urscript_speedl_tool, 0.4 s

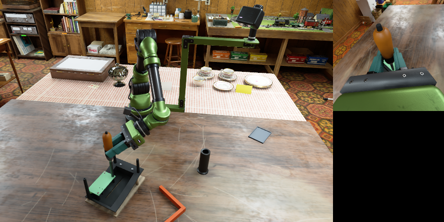R -188 565 607, -82 45 -36, -40 0 92, 30. Camera 1515, 1 55 84, 100 -2 0

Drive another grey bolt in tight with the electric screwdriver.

speedl(in_tool([-0.003, 0.000, 0.001, 0.00, 0.00, 0.00]), a=5)
rq_move(255)
